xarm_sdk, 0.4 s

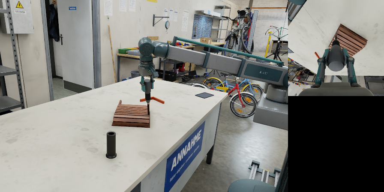R 654 468 237, 10 -30 -95, 48 85 -22, 36. Base. Camera 84 1383 540, 51 -80 -31, -83 -55 4
arm.set_servo_cartesian([654.0, 468.2, 236.9, -167.2, 12.9, 153.3])
arm.set_gripper_position(323)
base.move(0.0, 0.0, 0.0)

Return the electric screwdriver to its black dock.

arm.set_servo_cartesian([647.2, 488.3, 229.5, -162.1, 17.8, 154.7])
arm.set_gripper_position(236)
base.move(0.0, -0.2, 0.0)
